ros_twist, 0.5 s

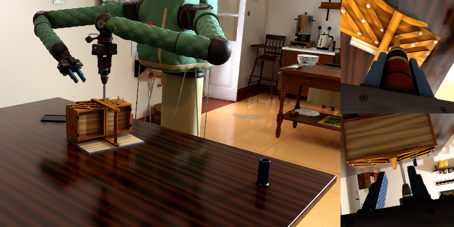R 673 -45 238, 8 83 -56, -99 10 0, 33. L 691 142 309, 0 0 -100, -100 0 0, 35. Camera 1955 1449 631, -78 -57 -27, -60 80 5

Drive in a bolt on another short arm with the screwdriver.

right_twist: {linear: {x: 0.000, y: 0.000, z: 0.000}, angular: {x: 0.00, y: 0.00, z: 0.00}}
right_gripper: {position: 0.033}
left_twist: {linear: {x: 0.003, y: -0.003, z: -0.004}, angular: {x: 0.00, y: 0.00, z: 0.00}}
left_gripper: {position: 0.025}
